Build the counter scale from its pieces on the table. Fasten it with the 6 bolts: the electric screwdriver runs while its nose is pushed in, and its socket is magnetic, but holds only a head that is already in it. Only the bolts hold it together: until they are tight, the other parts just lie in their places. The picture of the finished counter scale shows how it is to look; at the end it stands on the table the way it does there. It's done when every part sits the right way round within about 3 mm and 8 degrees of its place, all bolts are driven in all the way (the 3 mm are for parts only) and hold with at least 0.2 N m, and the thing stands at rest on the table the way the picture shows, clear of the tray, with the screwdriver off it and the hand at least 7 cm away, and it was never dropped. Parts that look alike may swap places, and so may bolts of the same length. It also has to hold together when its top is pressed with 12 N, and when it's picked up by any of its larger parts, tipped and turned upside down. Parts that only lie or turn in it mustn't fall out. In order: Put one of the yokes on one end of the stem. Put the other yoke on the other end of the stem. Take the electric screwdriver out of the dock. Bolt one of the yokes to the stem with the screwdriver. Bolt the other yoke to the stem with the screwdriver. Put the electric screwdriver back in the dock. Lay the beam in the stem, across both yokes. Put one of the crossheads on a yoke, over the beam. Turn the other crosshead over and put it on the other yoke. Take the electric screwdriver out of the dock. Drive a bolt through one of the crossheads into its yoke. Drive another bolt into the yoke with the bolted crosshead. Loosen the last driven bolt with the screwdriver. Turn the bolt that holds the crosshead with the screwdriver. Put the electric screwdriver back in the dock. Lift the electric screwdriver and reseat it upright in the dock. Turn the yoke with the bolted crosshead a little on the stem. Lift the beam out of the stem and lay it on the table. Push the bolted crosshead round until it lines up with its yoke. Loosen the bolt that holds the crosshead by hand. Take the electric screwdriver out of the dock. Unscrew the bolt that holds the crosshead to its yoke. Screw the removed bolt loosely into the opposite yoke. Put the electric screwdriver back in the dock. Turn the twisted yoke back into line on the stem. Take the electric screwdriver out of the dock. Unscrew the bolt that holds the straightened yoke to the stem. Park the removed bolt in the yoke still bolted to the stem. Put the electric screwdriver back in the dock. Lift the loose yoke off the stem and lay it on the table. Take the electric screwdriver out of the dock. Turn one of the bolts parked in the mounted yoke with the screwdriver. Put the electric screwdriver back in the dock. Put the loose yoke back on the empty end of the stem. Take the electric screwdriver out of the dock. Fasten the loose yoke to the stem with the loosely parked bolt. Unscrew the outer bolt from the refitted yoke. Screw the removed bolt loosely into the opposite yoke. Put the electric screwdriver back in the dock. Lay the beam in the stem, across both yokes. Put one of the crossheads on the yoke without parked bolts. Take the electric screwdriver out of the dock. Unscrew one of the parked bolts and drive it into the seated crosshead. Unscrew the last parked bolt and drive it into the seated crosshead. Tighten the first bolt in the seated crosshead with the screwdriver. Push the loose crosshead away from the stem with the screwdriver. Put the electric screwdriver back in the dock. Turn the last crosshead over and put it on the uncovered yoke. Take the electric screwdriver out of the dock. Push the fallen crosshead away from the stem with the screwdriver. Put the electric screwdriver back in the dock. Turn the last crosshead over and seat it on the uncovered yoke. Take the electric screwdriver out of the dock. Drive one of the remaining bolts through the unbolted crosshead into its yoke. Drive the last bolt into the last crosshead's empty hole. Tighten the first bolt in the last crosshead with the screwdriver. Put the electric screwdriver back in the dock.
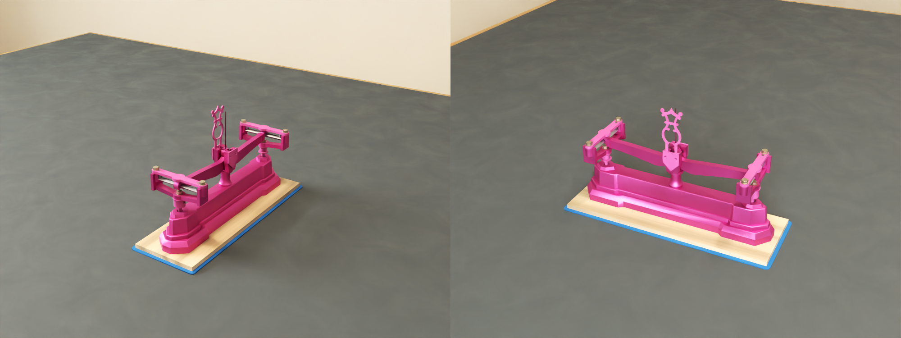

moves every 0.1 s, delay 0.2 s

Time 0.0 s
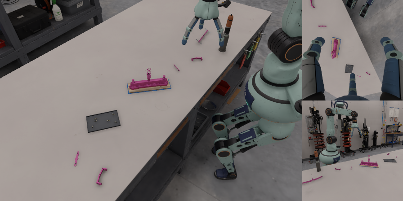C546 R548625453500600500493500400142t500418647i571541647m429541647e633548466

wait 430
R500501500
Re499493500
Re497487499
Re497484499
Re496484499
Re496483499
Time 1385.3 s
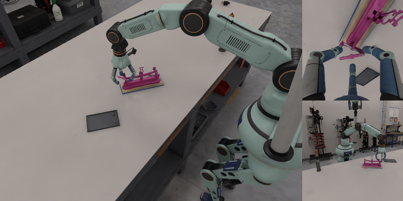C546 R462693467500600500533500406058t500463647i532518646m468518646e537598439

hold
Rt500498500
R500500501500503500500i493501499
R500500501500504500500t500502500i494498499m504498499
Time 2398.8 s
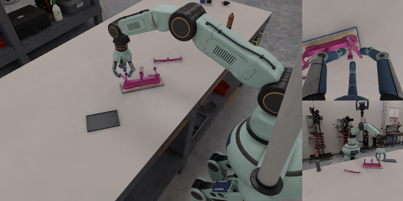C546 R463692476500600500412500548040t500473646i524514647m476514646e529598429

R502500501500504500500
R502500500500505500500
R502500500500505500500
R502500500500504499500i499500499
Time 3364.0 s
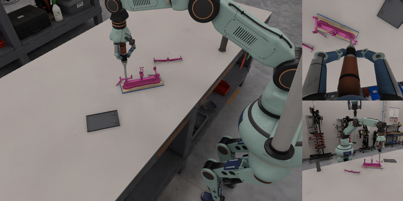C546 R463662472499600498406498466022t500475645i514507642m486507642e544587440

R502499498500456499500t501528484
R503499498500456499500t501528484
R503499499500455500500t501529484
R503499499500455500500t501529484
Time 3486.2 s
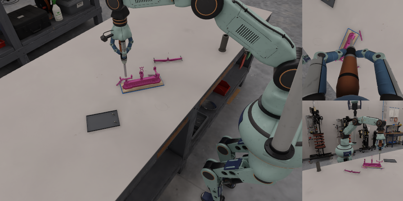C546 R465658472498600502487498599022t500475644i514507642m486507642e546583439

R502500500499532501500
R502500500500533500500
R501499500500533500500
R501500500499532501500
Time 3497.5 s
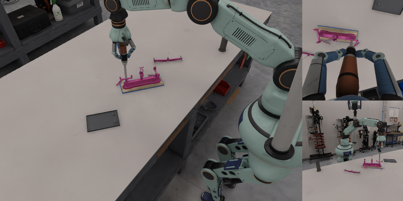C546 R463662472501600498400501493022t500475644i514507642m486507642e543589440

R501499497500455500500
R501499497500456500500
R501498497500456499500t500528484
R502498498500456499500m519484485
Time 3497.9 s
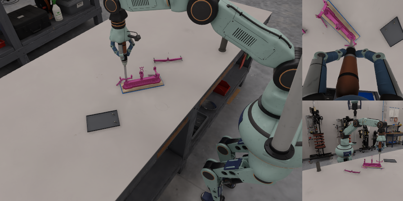C546 R464662471502600499427500432022t500475644i514507642m486507642e543588440

R502498499500456500500
R503498499500456500500
R503498499500456500500
R503498500500458500500
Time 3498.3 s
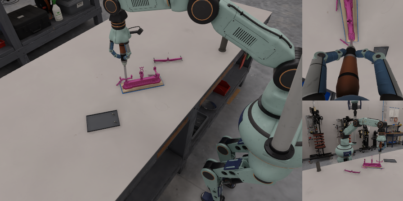C546 R464662471502600500478501403022t500475644i514507642m486507642e543587439

R502498500500466500500
R502498500500476500500
R501498500500488500500
hold
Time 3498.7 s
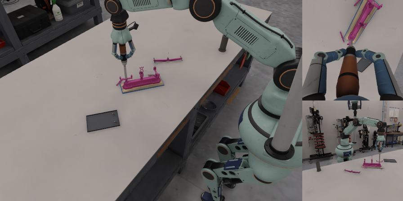C546 R465661471501600501537501407022t500475644i514507642m486507642e545585439

hold
hold
hold
hold
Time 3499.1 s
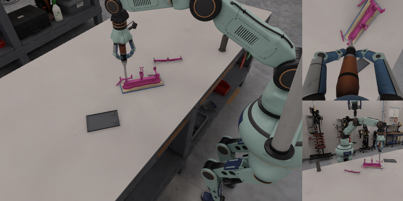C546 R465661471501600501540501408022t500475644i514507642m486507642e545585439

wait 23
R500496499
R501494499
R501491500
R501490500500503500500t500529484
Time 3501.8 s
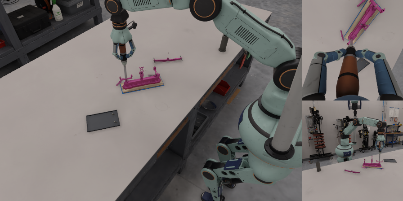C546 R465660470501600501539501408022t500475644i514507642m486507642e545584438

R500490500500507500500
R499492499500513500500
R499494499500520500500
R499496499500526500500
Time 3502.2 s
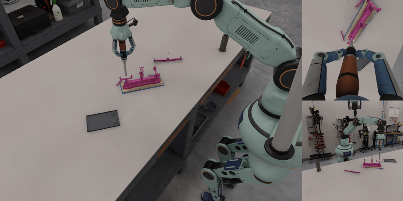C546 R465657470501600501529501404022t500475644i514507642m486507642e545584438

R499498499500530501500
R499500499501532501500
R500500499501533501500
R500500499500533501500
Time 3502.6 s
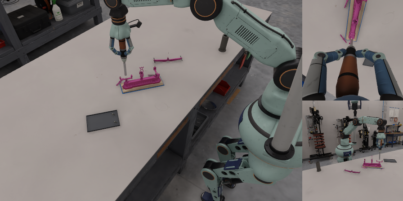C546 R465656470501600501491501400022t500475644i514507642m486507642e545584438

R500499500500532501500
R499500500500532501500
R499500500500533501500
R499500500500533501500
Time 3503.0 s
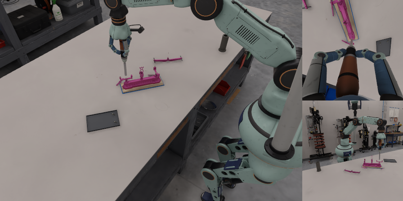C546 R465656470500600502444502417022t500475644i514507642m486507642e545583438

R499500501500533501500
R500500501500532501500
R500499501500532501500
R500499500500533501500
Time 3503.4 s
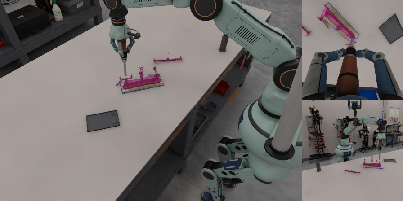C546 R464657470500600502408501460022t500475644i514507642m486507642e545584438

R500500500500533501500
R500500501499532501500
R501500501499533501500
R501500501500533501500
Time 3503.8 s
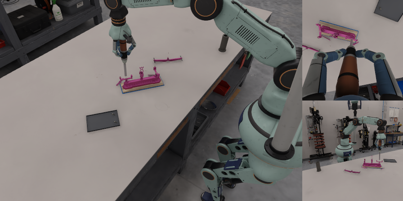C546 R464657470499600501400499509022t500475644i514507642m486507642e545584438

R500500501500533501500
R500500501500532501500
R501500501500532501500
R501500501499533501500
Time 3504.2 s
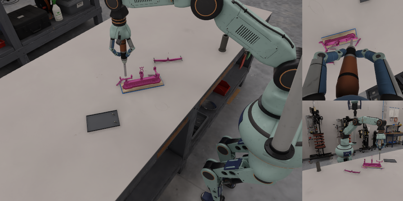C546 R464657471499600502417498556022t500475644i514507642m486507642e545583438

R500500501499533501500
R500500501499533501500
R501500501500533501500i479482483
R502499501500532501500
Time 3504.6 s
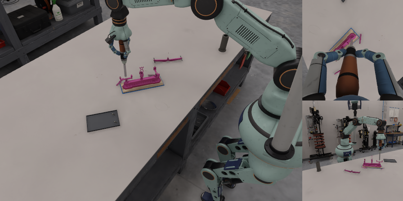C546 R464658471499600502450498586022t500475644i514507642m486507642e546583439

R501499500499532501500
R501500501499533501500
R502500501499533501500
R502499500499533501500
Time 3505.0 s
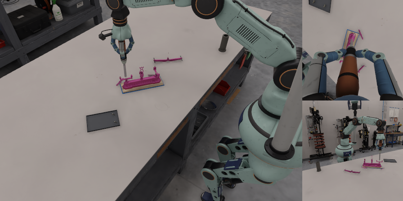C546 R465658472498600502504498600022t500475644i514507642m486507642e546583439

R502499500500532501500
R502500500500532501500
R501501500499533501500
R501501500499533501500
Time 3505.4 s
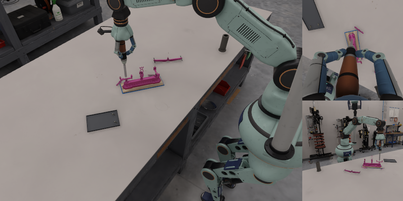C546 R465658472498600502546499589022t500475644i514507642m486507642e547582439

R502501500499532500500
R502500500499533500500
R501500500499533501500
R501500499500530501500
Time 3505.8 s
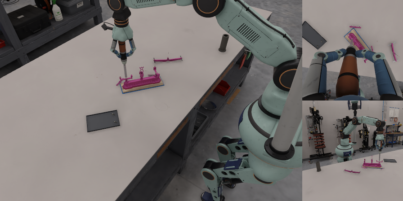C546 R466659472498600502587500550022t500475644i514507642m486507642e547581439

R501500499500525501500
R501499499499520500500
R501499499499514500500
R501500499500507500500
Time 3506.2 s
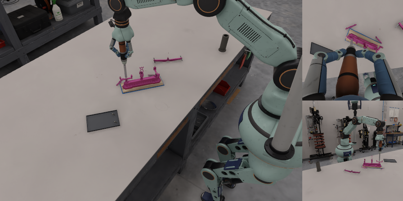C546 R466659472498600502599502516022t500475644i514507642m486507642e547581439

hold
hold
hold
hold
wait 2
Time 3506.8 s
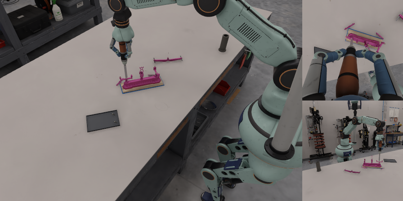C546 R467660471498600502600501507022t500475644i514507642m486507642e547581438

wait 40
R499500500
R499502500
R499503500
R499502501
R500502501
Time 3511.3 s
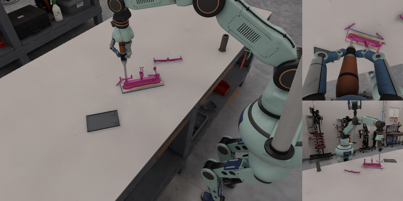C546 R466660471499600502600501507022t500475644i514507642m486507642e547581439

R500502500
R500499500t500528484
hold
hold
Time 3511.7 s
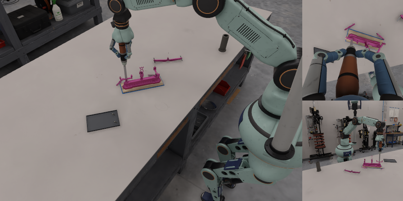C546 R466661472498600502600501507022t500475644i514507642m486507642e547582439

hold
hold
hold
hold
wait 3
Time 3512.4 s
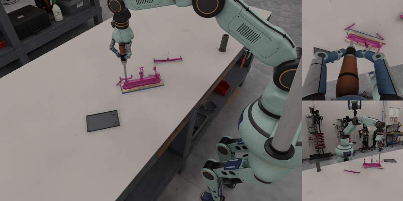C546 R466661472498600502600501507022t500475644i514507642m486507642e547582439

hold
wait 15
R500499500500496500500
R500500501500489500500
R500500501500478500500
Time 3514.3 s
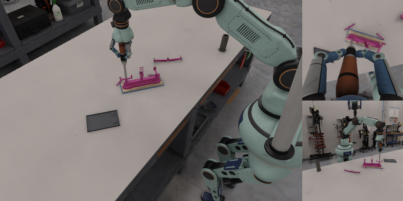C546 R466661472498600502600501509022t500475644i514507642m486507642e547582439

R500500502500466500500
R500500502500458500500
R499500502500456500500
R499500502500456500500
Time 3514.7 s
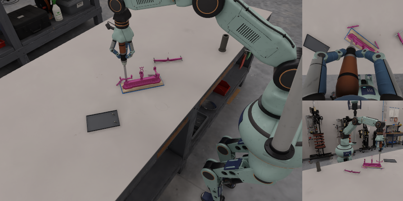C546 R466661472498600501584501554022t500475644i514507642m486507642e547582439

R499500502500456500500
R498499501500456500500
R498499501500455500500
R498499501500455500500
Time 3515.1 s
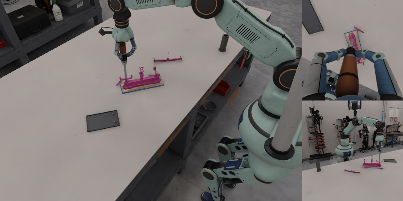C546 R465661473498600499533501594022t500475644i514507642m486507642e546584440

R498499500499456500500
R498499500499456500500
R498500499500456500500
R498500499500456500500
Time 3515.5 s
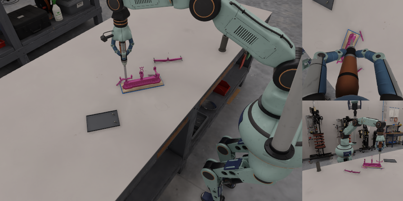C546 R464661473499600497466502594022t500475644i514507642m486507642e545587441

R498500499500456500500
R499500499500455500500
R499500498500455500500
R499500498500456500500
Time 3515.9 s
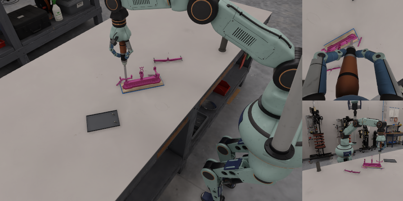C546 R464661473500600497414502552022t500475644i514507642m486507642e543589441

R500500497500456500500m520485485
R500499497500455500500i480482482
R500498497500455500500
R500498497500455499500m519484485
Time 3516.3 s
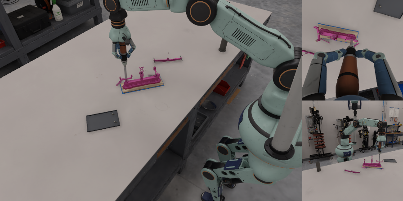C546 R463662472502600498400502495022t500475644i514507642m486507642e543590441

R501499497500456499500
R501499498500456500500
R502498498500456500500
R502498498500455500500
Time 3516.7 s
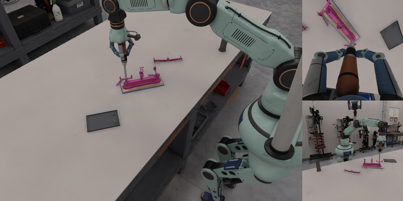C546 R463661471503600500431502427022t500475644i514507642m486507642e542589439

R502498499500456500500
R503498499500456500500
R503499499500456500500
R502499500500460500500
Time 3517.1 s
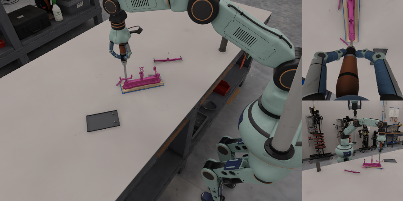C546 R464661470502600502492502400022t500475644i514507642m486507642e544586438

R502499500500470500500
R502499500500481500500
R501499499500492500500
hold
